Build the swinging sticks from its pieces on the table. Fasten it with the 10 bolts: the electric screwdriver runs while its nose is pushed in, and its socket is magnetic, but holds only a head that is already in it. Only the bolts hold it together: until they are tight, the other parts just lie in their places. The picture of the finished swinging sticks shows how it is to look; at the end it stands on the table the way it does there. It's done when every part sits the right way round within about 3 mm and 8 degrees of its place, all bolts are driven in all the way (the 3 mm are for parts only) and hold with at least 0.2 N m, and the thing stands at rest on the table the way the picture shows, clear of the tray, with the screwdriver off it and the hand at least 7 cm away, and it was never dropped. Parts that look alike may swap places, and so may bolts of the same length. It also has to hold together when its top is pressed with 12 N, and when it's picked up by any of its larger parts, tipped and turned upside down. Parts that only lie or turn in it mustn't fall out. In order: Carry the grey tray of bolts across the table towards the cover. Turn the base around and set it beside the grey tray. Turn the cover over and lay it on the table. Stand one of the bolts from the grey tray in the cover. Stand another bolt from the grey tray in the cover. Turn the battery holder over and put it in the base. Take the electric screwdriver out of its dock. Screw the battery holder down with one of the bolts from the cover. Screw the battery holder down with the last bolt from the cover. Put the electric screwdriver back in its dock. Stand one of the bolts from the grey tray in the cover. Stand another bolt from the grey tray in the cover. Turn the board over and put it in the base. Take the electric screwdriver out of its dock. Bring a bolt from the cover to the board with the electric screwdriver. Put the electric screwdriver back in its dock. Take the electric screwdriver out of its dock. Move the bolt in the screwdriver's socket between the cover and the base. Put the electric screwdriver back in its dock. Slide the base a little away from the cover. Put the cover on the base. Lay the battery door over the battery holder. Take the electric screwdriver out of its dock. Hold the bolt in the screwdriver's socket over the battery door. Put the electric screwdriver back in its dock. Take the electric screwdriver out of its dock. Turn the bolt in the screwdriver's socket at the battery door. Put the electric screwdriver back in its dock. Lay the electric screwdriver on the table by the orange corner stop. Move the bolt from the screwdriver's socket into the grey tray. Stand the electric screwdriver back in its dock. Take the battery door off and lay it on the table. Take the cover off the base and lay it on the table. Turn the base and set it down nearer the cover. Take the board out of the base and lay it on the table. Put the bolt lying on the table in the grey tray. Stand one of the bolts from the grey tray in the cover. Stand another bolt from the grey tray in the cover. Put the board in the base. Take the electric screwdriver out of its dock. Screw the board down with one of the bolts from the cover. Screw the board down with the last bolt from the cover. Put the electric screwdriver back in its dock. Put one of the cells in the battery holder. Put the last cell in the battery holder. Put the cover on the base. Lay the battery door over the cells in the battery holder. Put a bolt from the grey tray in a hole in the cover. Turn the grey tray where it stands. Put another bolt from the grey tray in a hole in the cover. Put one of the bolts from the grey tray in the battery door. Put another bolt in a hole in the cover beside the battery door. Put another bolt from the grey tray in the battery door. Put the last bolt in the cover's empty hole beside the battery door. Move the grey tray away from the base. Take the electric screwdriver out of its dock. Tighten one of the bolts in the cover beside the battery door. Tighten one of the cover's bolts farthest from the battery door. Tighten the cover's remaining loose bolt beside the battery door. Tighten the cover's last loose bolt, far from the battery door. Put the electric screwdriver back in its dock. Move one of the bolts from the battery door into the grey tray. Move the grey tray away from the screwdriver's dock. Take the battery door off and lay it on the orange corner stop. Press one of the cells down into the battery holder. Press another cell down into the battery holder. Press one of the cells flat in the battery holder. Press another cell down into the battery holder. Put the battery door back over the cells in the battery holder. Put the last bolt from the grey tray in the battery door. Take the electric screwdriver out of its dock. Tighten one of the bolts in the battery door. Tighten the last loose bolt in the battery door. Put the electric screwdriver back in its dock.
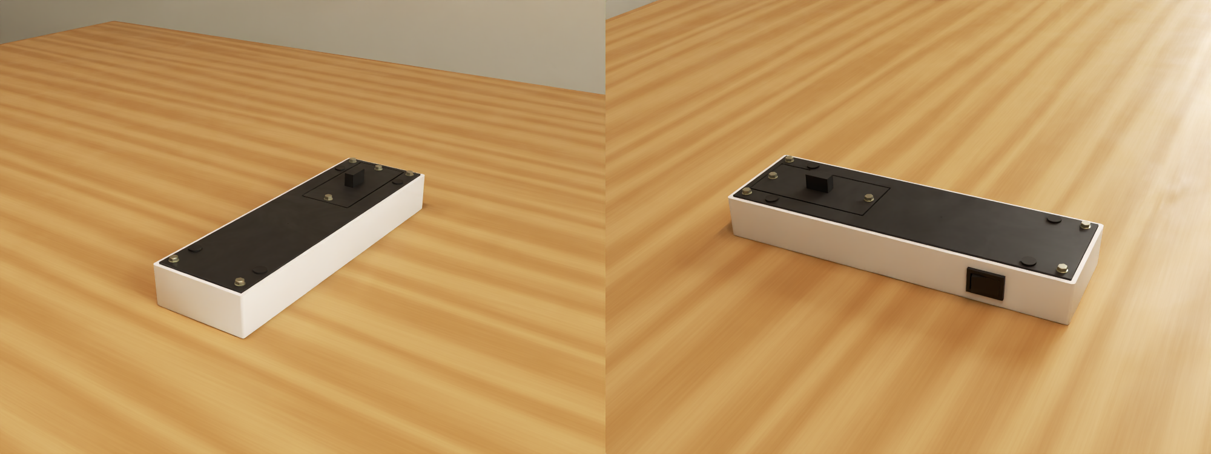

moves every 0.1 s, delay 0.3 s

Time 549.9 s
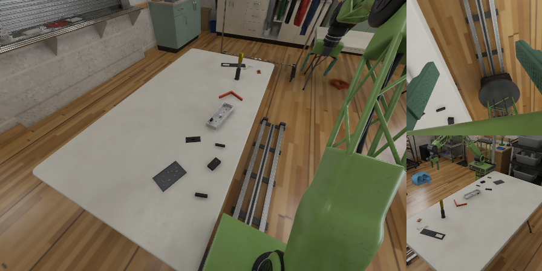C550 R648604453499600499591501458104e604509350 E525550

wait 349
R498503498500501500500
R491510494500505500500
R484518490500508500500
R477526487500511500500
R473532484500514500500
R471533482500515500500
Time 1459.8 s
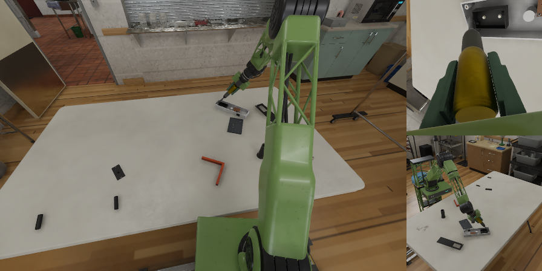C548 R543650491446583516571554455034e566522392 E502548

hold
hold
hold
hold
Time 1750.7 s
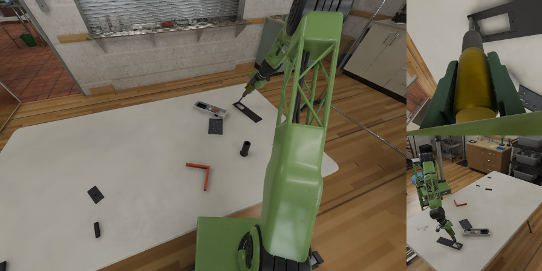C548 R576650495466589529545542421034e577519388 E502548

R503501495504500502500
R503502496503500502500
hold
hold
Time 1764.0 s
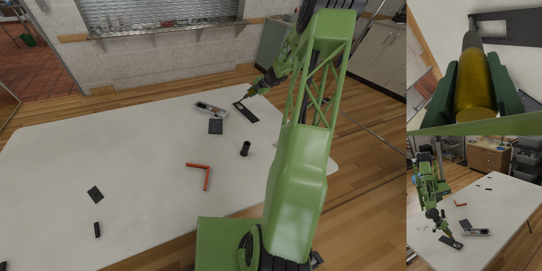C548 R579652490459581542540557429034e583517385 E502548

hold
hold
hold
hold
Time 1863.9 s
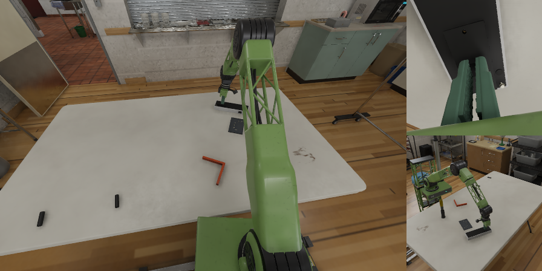C548 R536680495493600496474494403007e543543408 E502548

R500500500500500497500
R501502500499500497500
hold
R500502500
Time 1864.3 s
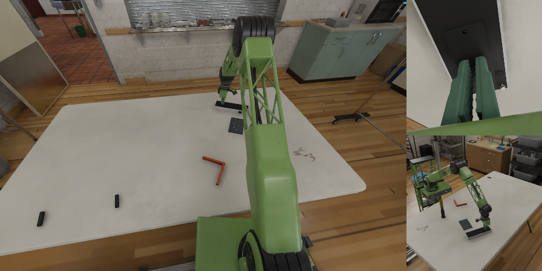C548 R536680495496600502474501403007e541541407 E502548

hold
hold
hold
hold
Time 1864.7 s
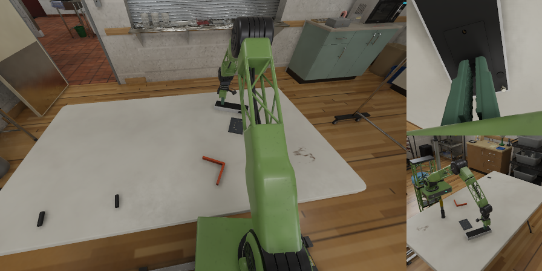C548 R536681495499600501474500403007e540542407 E502548

hold
hold
hold
hold
hold
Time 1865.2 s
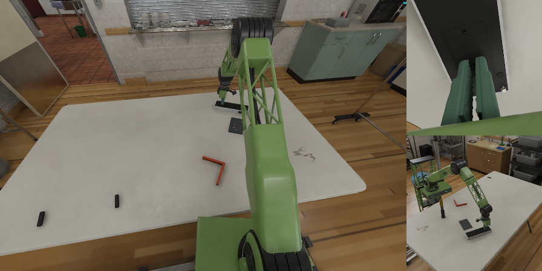C548 R536681495499600501474500403007e540542407 E502548

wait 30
R500500500500500500514
R500500500500500500509
hold
hold
R500494500
R500482500
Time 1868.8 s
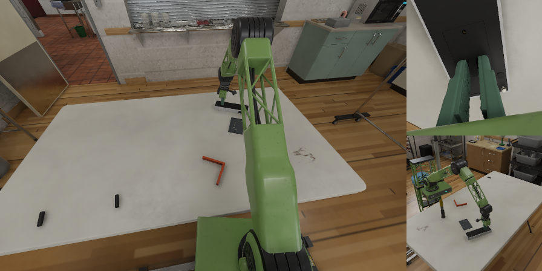C548 R536681495499600501474500403016e540542407 E502548

R502472494499497500500
R507470482499492500500
R512473470499488500500
R516477459498484500500
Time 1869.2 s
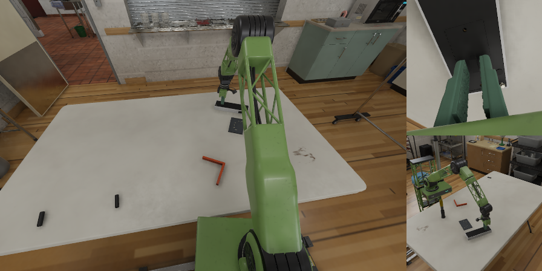C548 R536678495499600501474500403016e540539406 E502548

R519481455498481501510
R520481454498480501500
R519480454498480501514
R518481454497481501500
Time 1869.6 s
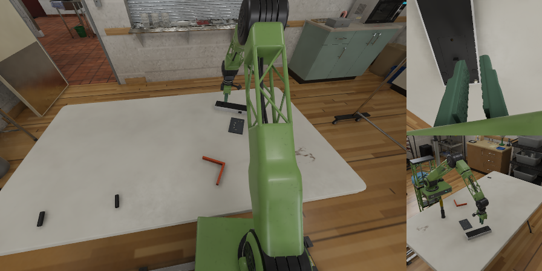C548 R541666483499600499492499400016e543526396 E502548

R518480453497481500517
R516480453498480501500
R516479453498480501504
R519480454497481501500
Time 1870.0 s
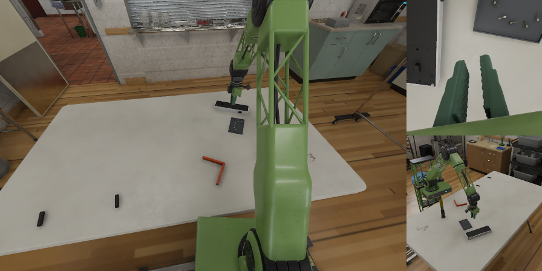C548 R549657462498600497522497403023e549511383 E502548

R519480455497481501504
R518480455498481502500
R517480455498481502504
R518481455497480501500
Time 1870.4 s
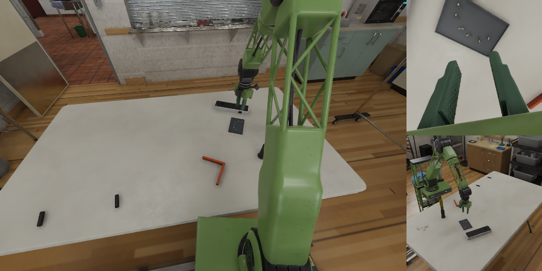C548 R557648441499600494550495414037e553498368 E502548

R518482455497480501504
R519481454498481502500
R518480453498481502504
R518480453498481502500
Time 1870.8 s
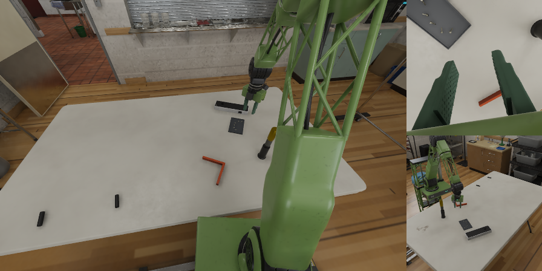C548 R565640421499600491574495433044e558487352 E502548

R518481453498481502504
R518482453498481502500
R517482455497482502505
R516483459497483502500
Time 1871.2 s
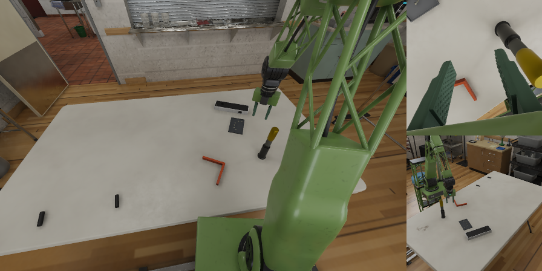C548 R573631400499599489591496458051e561477334 E502548

R515486468498486502500
R511490477499490501500
R507494487499494501500
R504497494499497500500
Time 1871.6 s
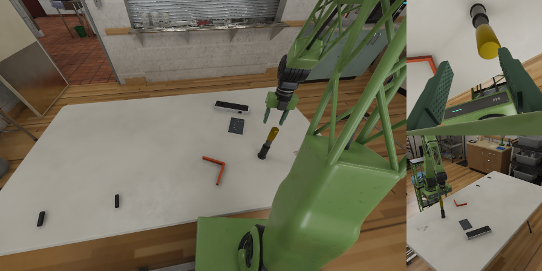C548 R580623380499599487599499485059e563470317 E502548

hold
hold
hold
hold
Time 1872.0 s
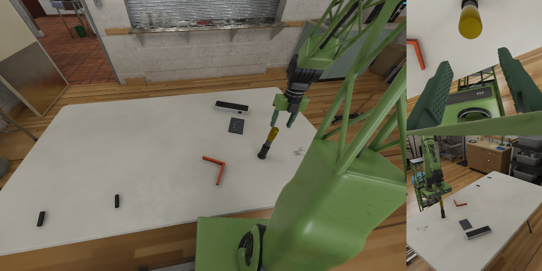C548 R584620373499599486600500496060e563468310 E502548

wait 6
R501500500
hold
R500500500
hold
hold
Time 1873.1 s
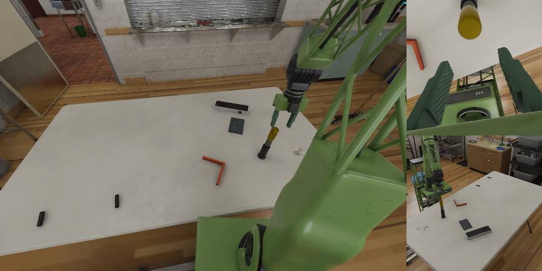C548 R584620374500599485600500496060e563468310 E502548

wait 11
R500502501
R500510504500500501500
R501520507
R503529510
R503533509
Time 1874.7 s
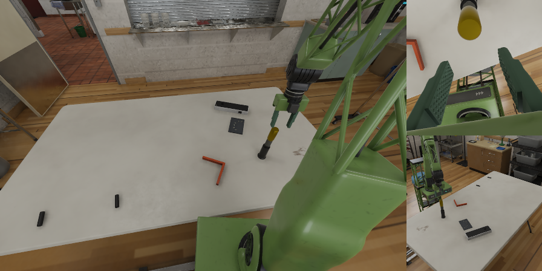C548 R584621374500599485600500496060e563469311 E502548

R503531507
R502527504
R501525502
R500524501
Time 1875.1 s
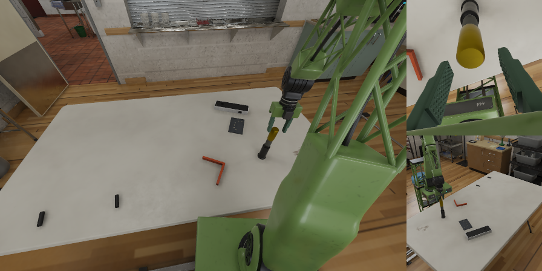C548 R585634378499599485600501496060e567473323 E502548

R499519501
R499513501
R500508500
R500505500
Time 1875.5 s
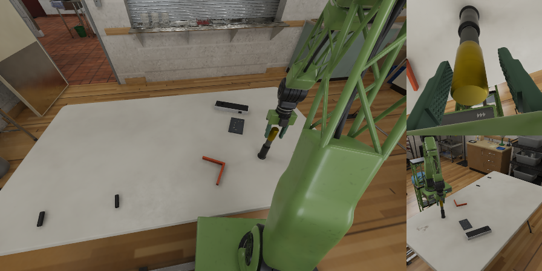C548 R585645379499599485600500496060e571479334 E502548

hold
hold
R500500500500500500460
R500500500500500500460
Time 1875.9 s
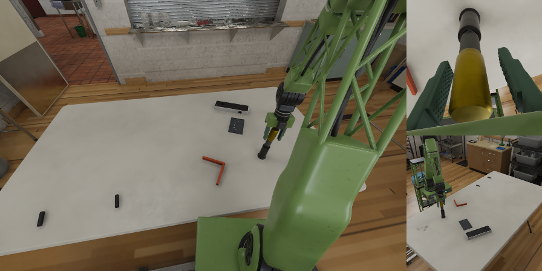C548 R585649379499599485600500496060e572481339 E502548

R500500500500500500460
R500500500500500500460
R500500500500500500490
R501500500500500499490
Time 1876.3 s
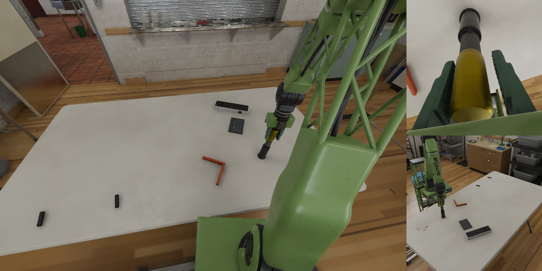C548 R585649379499599485600500496038e572481339 E502548

R502499500500500499490
R502499500500500499490
R502499500500500498490
hold
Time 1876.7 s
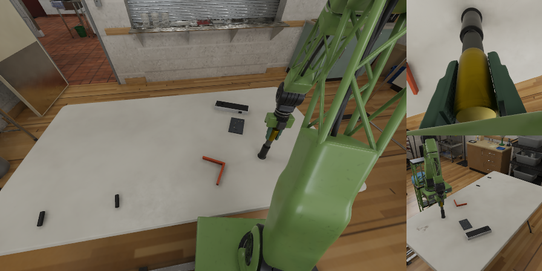C548 R585649379498599485600501496034e572481339 E502548

hold
hold
hold
hold
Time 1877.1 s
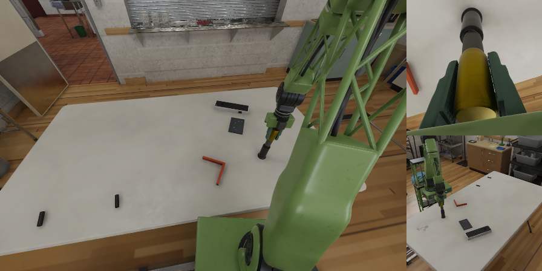C548 R585649379498599485600502496034e572481339 E502548

hold
hold
hold
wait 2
R502493500
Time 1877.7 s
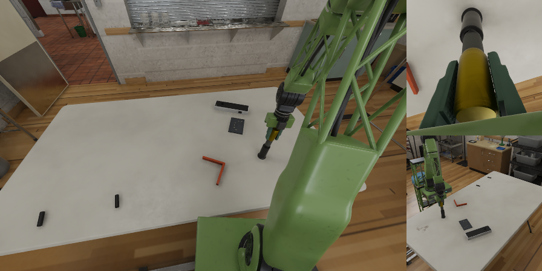C548 R585649379498599485600502496034e572481339 E502548

R501481501
R500466501
R500456501
R501453501
R501452501
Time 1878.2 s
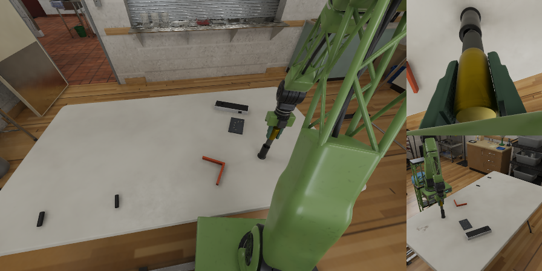C548 R585645379499599485600500496034e571479335 E502548

R498460509
R493476523500501500500
R488493535499502500500
R485502541500502500500
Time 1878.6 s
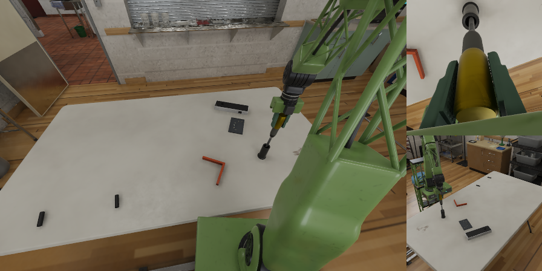C548 R585625379499599485600500496034e565471318 E502548

R482505545501503500500
R482505547500503501500
R483505549500502501500
R485505549501502500500
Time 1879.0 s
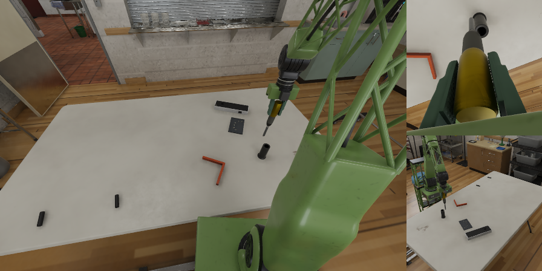C548 R580619393499599485600500494034e563473323 E502548

R486506548501503500500
R485507548501503500500
R485507548501503500500
R486505547501503500500
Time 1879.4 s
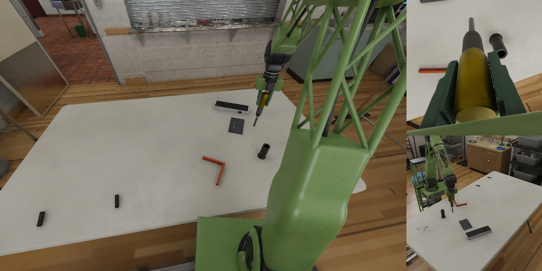C548 R573622415498599485599500490034e561480339 E502548

R487505546
R486506546500502500500
R484507546500503500500
R484508547501503500500
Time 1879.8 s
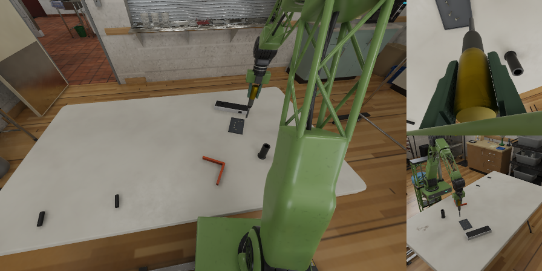C548 R566624436497599485599501485034e559488355 E502548

R484508549501503500500
R484508550
R484508549500502500500
R483507548501503500500
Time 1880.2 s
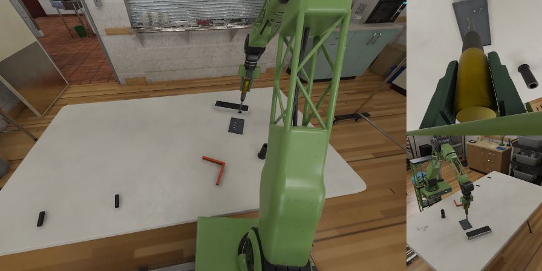C548 R559627457497599485598501481034e555499370 E502548

R483507545501503500500
R486506542
R489504534501502501500
R492503523
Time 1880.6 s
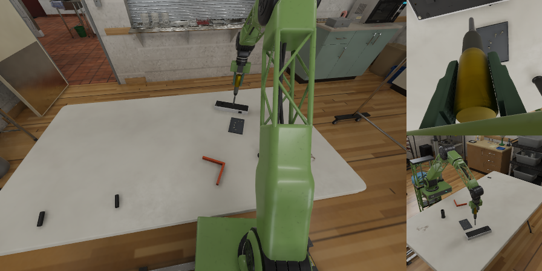C548 R552631479496599485597500478034e552513385 E502548

R495501513500501500500
R497500506
R499499502
hold
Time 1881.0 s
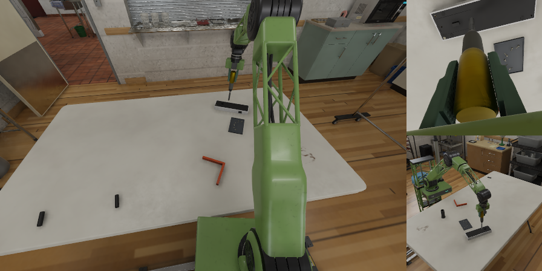C548 R546633494495599486597501475034e549525395 E502548

hold
hold
hold
hold
